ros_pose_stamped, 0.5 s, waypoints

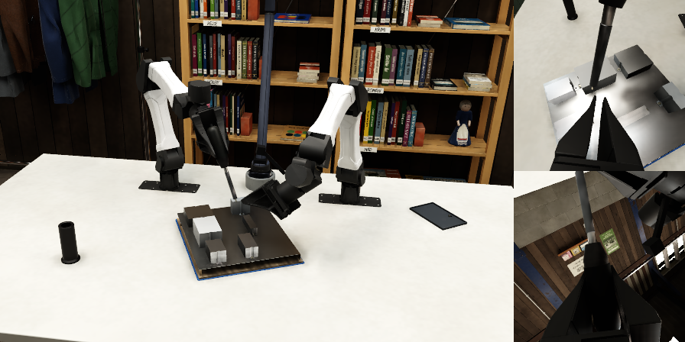R 380 -59 265, 89 46 -5, -44 87 22, 32. L 399 13 144, 6 -78 -62, -97 11 -23, 10. Camera 1689 208 791, -91 -12 -40, -14 99 2
right_pose: {position: {x: 0.3802, y: -0.0585, z: 0.2653}, orientation: {x: -0.091, y: 0.717, z: 0.239, w: 0.648}}
right_gripper: {position: 0.0324}
left_pose: {position: {x: 0.3987, y: 0.0128, z: 0.1445}, orientation: {x: 0.562, y: -0.703, z: 0.358, w: 0.246}}
left_gripper: {position: 0.0105}

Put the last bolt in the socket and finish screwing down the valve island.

right_pose: {position: {x: 0.4656, y: -0.0623, z: 0.2195}, orientation: {x: -0.206, y: 0.809, z: 0.142, w: 0.531}}
right_gripper: {position: 0.0224}
left_pose: {position: {x: 0.4002, y: 0.0336, z: 0.1527}, orientation: {x: 0.561, y: -0.705, z: 0.357, w: 0.248}}
